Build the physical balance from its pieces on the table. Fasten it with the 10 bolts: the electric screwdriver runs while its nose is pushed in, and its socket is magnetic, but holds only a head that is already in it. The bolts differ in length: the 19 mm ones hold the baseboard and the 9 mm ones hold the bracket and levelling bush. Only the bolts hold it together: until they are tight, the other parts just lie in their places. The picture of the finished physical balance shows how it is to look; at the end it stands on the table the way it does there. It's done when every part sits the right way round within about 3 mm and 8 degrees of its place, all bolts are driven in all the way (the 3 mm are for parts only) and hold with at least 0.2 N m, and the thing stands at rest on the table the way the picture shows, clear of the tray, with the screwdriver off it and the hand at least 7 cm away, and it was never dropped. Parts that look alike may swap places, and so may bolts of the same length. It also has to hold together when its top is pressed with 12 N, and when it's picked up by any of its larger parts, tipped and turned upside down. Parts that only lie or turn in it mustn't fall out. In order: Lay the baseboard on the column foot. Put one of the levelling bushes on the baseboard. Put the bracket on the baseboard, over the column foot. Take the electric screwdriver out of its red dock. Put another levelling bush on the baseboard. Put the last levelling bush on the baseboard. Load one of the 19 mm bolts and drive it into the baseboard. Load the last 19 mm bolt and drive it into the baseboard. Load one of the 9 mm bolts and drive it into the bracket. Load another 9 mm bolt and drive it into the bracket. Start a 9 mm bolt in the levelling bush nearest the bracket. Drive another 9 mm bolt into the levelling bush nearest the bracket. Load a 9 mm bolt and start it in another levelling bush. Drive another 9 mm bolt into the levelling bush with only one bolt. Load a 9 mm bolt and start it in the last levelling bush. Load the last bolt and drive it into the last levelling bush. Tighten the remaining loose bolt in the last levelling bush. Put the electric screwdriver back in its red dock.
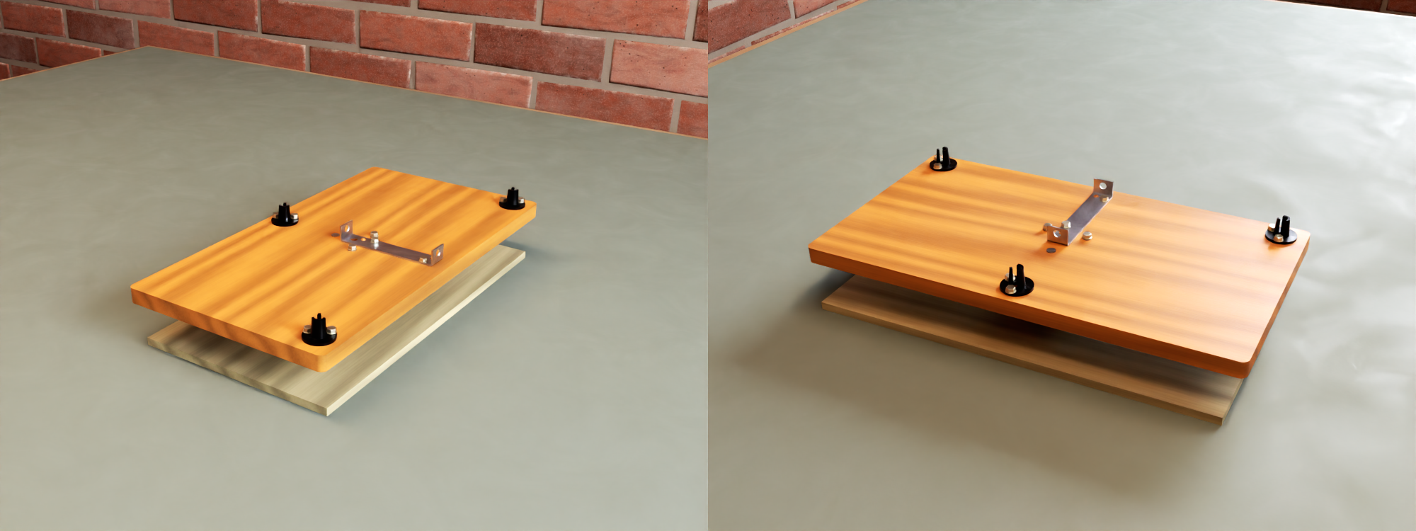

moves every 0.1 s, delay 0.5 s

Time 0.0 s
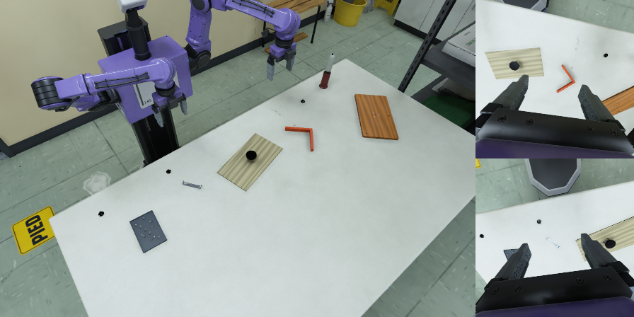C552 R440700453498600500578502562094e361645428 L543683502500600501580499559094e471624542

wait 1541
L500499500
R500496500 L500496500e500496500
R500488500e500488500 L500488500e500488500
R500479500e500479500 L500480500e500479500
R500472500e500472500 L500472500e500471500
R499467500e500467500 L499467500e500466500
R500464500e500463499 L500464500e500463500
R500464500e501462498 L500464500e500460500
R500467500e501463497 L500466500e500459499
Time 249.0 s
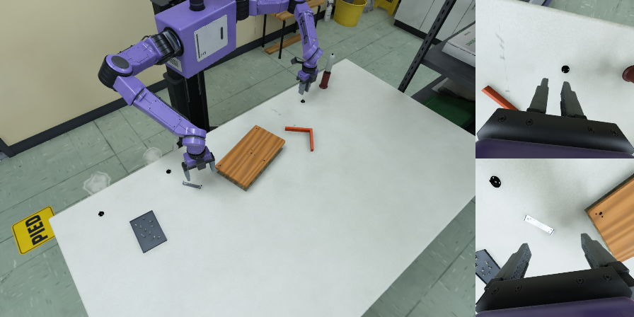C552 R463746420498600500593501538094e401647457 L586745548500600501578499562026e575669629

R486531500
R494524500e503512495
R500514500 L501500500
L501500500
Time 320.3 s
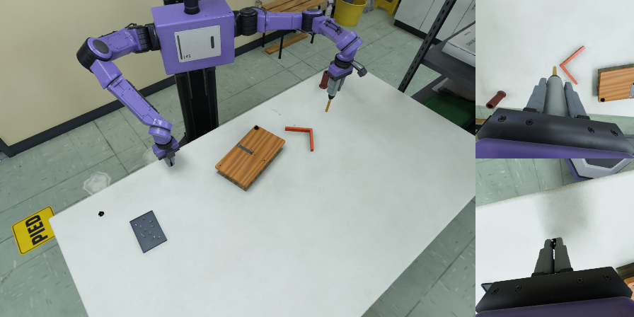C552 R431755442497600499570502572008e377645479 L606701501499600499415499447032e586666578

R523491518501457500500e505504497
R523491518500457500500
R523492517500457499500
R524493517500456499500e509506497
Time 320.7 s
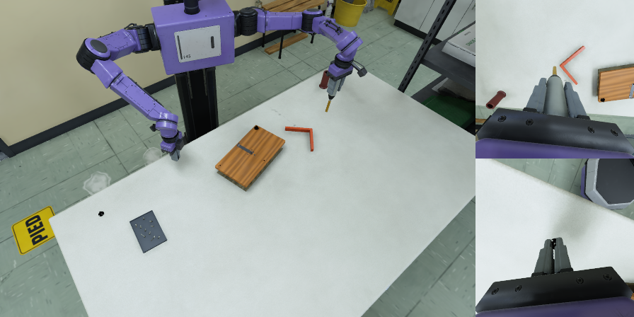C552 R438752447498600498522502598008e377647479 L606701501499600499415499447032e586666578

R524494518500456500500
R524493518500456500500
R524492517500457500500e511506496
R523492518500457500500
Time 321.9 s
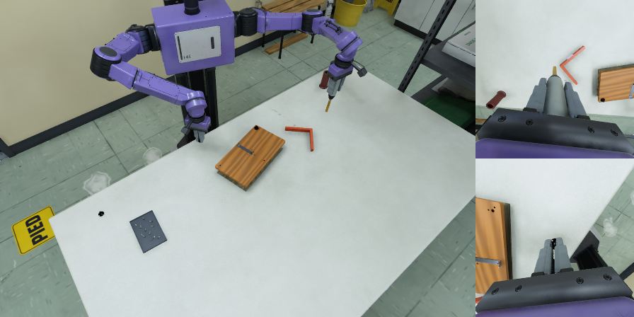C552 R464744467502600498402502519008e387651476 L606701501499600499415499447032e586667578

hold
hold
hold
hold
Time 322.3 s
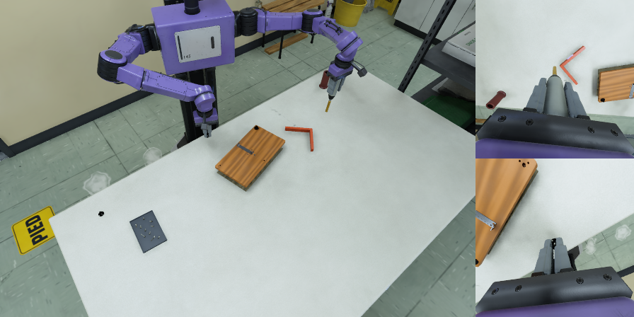C552 R472742473502600499405502470008e392654474 L606701501499600499415499447032e586667578

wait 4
B503500502
R502500501500499500500 L501499504500499500500 B514500508
R506500501500498500500 L505499509500498500500 B529500517
R512502500501497500500 L510501513500497500500 B544501525
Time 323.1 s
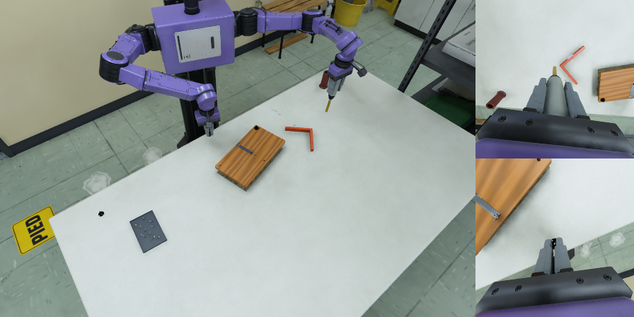C552 R472742473502600499407502464008e393654474 L606701501499600499415499447032e586667578

R515502499501496500500 L512503515501497501500 B553501530
R514501501 L509502516501497501500 B556502531
R508500502500498500500 L504499512 B552501529
R501499503 L499497507 B543501524
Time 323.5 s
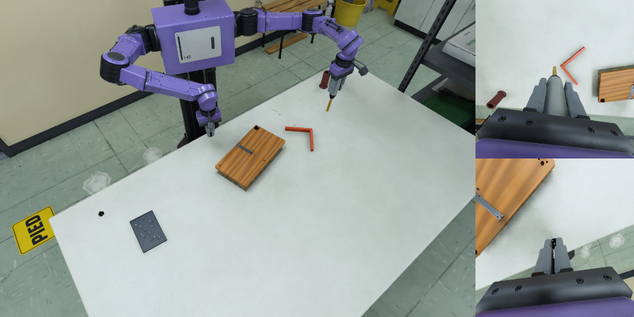C552 R477741469502600499408502461008e398654467 L610700501499600498417499445032e588667577

R494498501499501500500 L495496496500501499500 B529501516
R489498499499502499500 L493497488500502499500
R483498497499504499500 L490497478499504499500 B502500489
R475498495500506499500e477500497 L485496468499506500500 B499500470
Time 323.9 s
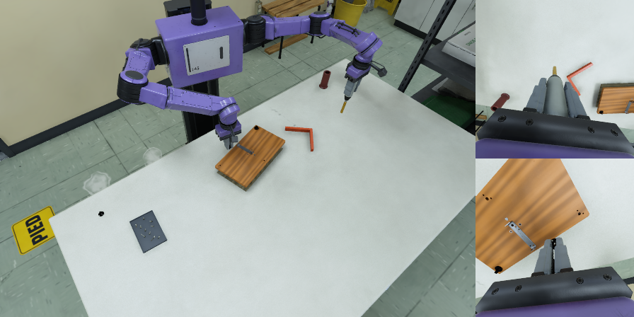C552 R497742453502600500413502451008e414655448 L625702500499600499424498436032e593667575

R468499491500508500500 L480496455500508500500 B500500455
R469502488501508500500 L479499451501508499500 B500500451
R478502492501506500500 L484500466500506499500 B500500459
R496499500500502500500 L496499495499501499500 B500500477
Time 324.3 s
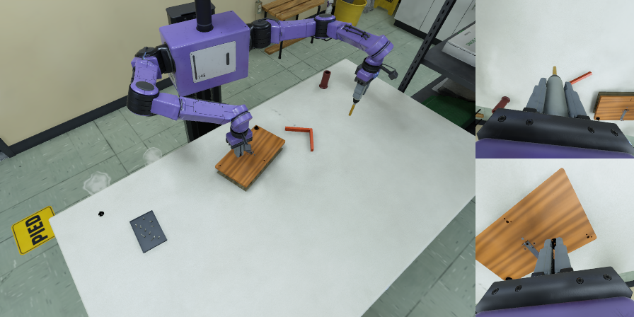C552 R504742445502600500414502449008e425654434 L631702495499600500425499434032e598667569

R515497506499497501500e513503498 L512497524498496500500e503505518
R526497508499494501500 L523498538499494501500
R525500505500494501500 L522500533500494501500
R514500501500496500500 L512500519
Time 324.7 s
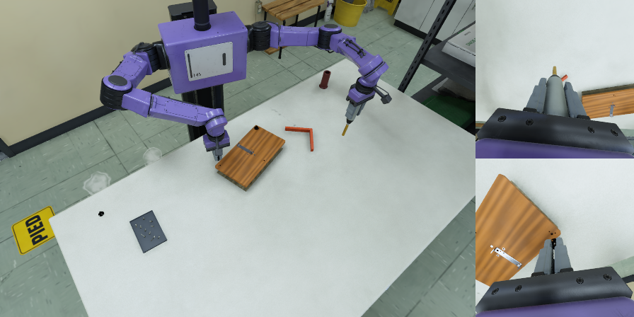C552 R478742438503600500405503470008e399653442 L613701456499600501412499453032e598665536

R504501500
R499500500
hold
L501499502
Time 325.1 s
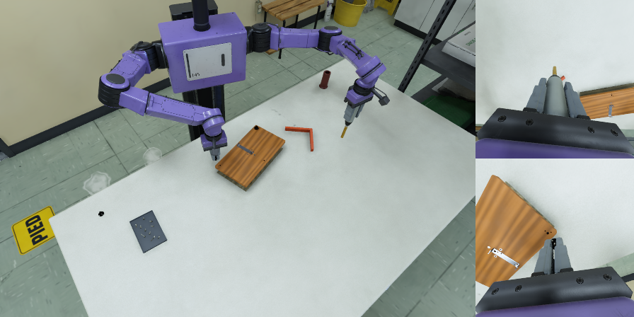C552 R482741440502600499405501468008e401654442 L617701463499600499413498450032e599666540

hold
hold
hold
hold
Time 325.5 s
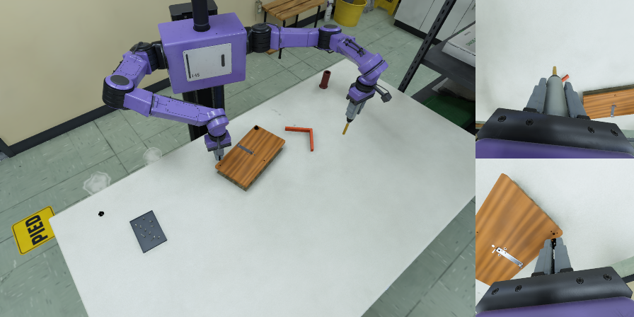C552 R484742440502600499406502465008e405654442 L618701466499600499414499448032e599666544

hold
hold
hold
hold
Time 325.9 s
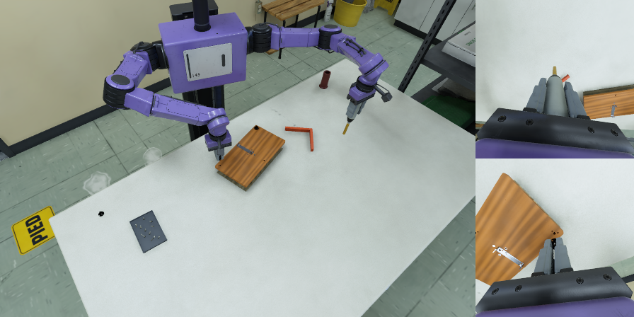C552 R485742440502600499406502465008e405654442 L619701467499600499414499448032e599666544

hold
hold
hold
hold
hold
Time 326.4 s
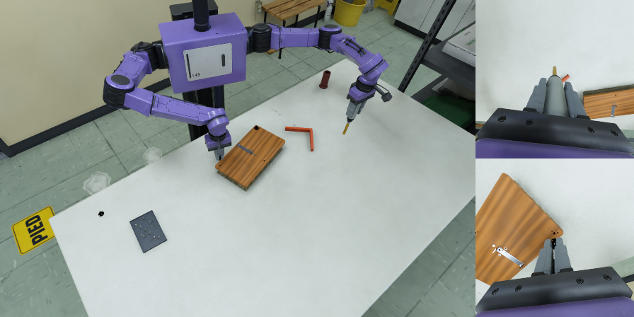C552 R485742440502600499406502465008e405654442 L619701467499600499414499448032e599666544

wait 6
R500503500
R500509500
R500517500
R500523500500499500500
R501525500
R500522500
R500516500
R500510501
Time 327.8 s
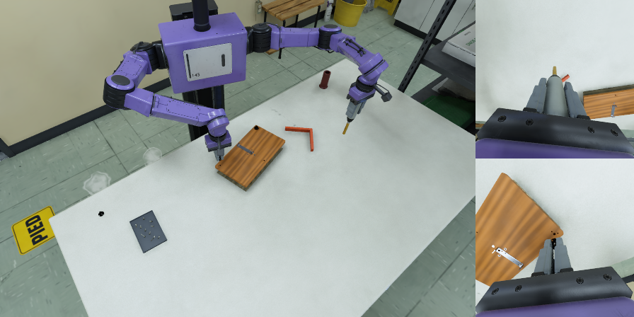C552 R485743440502600500406502465008e405655441 L619701467499600499414499448032e599666544

R500505501
hold
R499501500
hold
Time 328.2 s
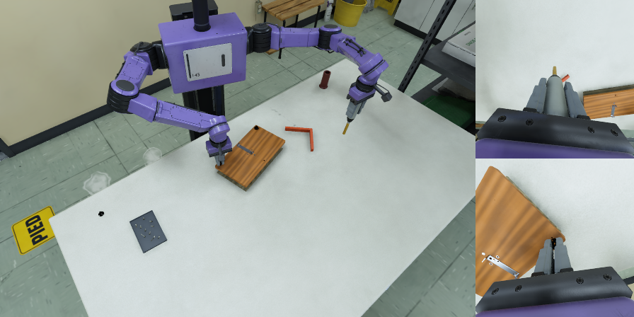C552 R485752440502600500406502465008e408660440 L619701467499600499414499448032e599666544

R499500500500500500518
hold
hold
hold
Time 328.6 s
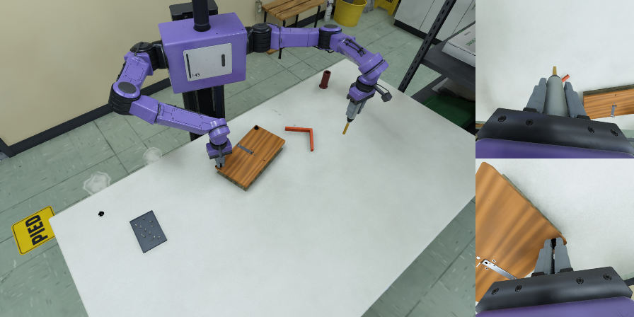C552 R485754440502600500407502465008e408660440 L619701467499600499414499448032e599666544

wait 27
R499495500500501500500e497501500
R499487500500502500500
R490480496500505500500
R476476489500507500500
R460481483500509500500
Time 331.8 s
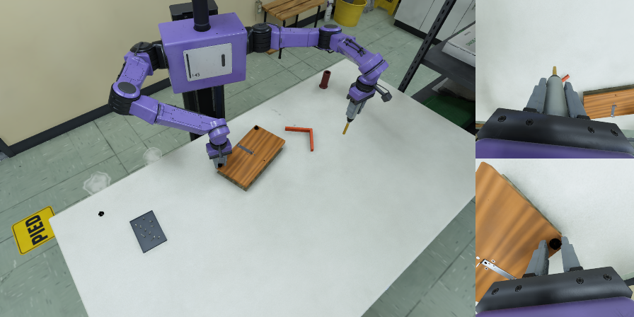C552 R485754440502600500407502465026e408660440 L619701467499600499414499448032e599666544

R451489479500509500500e452495509
R447496477500509500500
R448499476500508500500
R448499475500508500500
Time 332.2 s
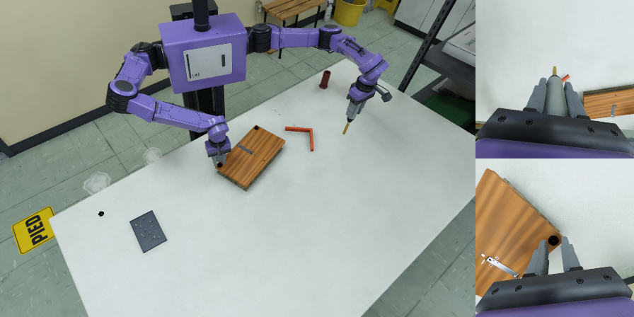C552 R482748438502600499405502469026e403657441 L619701467499600499414499448032e599666544

R447500477500508501500e457506517
R446500477500508501500
R445500478500508501500
R445500478500508501500
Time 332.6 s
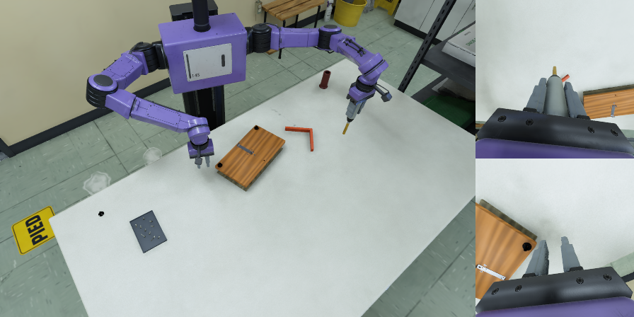C552 R466745431503600499402502479026e390656444 L619701467499600499414499448032e599667544

R446500478500509500500
R448500477500509500500e471510521
R448501476500509501500
R448501476500508501500
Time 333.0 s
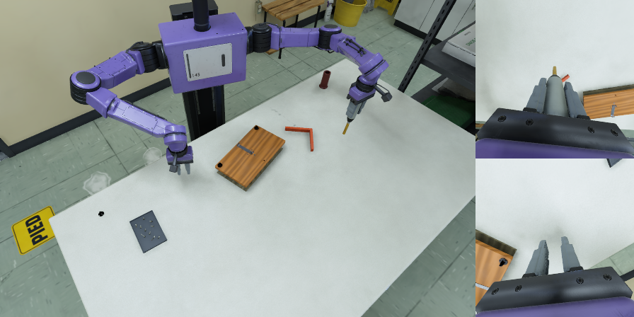C552 R447745423502600499401502489026e374658450 L619701467499600499414499448032e599666544

R447501477500508501500
R447500478500508500500e483510518
R447500478500508500500
R447500478500508500500
